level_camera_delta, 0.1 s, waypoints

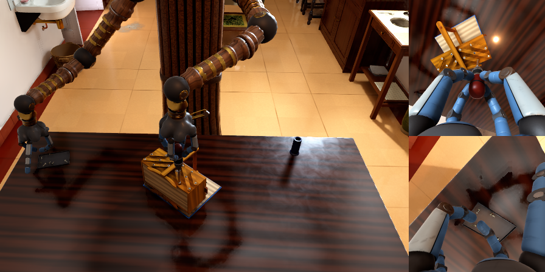R -782 1170 1201, -9 100 0, 99 9 5, 9, tips 0 -14 163, 146 0 158, -1 15 163, -146 0 157. L -81 886 915, -2 100 3, 95 3 -32, 28, tips 0 23 177, 22 0 177, 0 -24 178, -24 0 178. Base. Camera 1982, 1 66 75, 100 -2 0

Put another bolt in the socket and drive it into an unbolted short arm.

R500500500t500500500i500500500m500500500r500500500 L500500500500500500486t498472482i465500476m499543468r540499472 B500500500
